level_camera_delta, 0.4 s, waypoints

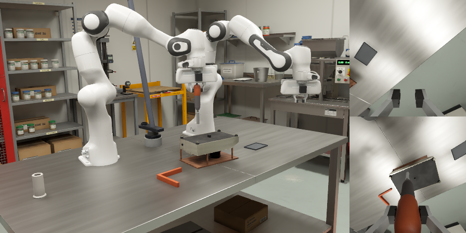R 103 196 1668, 1 100 0, 99 -1 16, 34. L 658 286 1815, 0 100 0, 100 0 -7, 24. Camera 1297, -1 19 98, 100 3 0

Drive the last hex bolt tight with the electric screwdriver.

R431509458500497501466 L500499500
